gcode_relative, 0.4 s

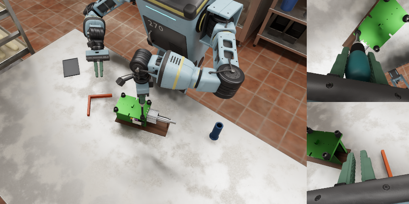R 447 -139 201, 60 59 -54, 70 -71 0, 12. L 465 156 280, 0 -1 -100, -70 -72 0, 34. Base. Camera 914 551 1074, -47 -35 -81, -62 79 2

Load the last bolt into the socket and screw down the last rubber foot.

T2 G91 G1 X-1.1 Y1.7 Z1.0 A0.0 B0.0 C0.0 S0.6
